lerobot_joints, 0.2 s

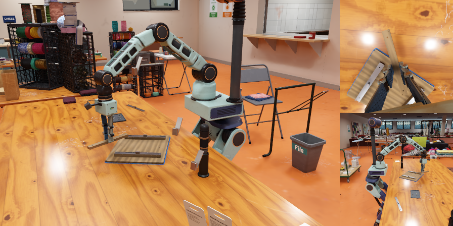R joints -5 47 10 79 -9 55 -3, 608 109 83, 0 0 -100, 34 -94 0, 20. Torso joints 304. Base. Camera 881 1400 620, -39 -86 -31, -91 42 -2
{"j1.pos": -4.7, "j2.pos": 47.1, "j3.pos": 9.6, "j4.pos": 79.2, "j5.pos": -8.8, "j6.pos": 54.6, "j7.pos": -3.3, "grip.pos": 14, "t1.pos": 304.2, "forward.pos": 0.0, "left.pos": 0.0, "turn_left.pos": 0.0}

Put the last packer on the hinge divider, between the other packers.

{"j1.pos": -3.4, "j2.pos": 45.7, "j3.pos": 11.8, "j4.pos": 82.3, "j5.pos": -10.7, "j6.pos": 53.2, "j7.pos": -11.0, "grip.pos": 0, "t1.pos": 304.2, "forward.pos": 0.0, "left.pos": 0.1, "turn_left.pos": 0.0}
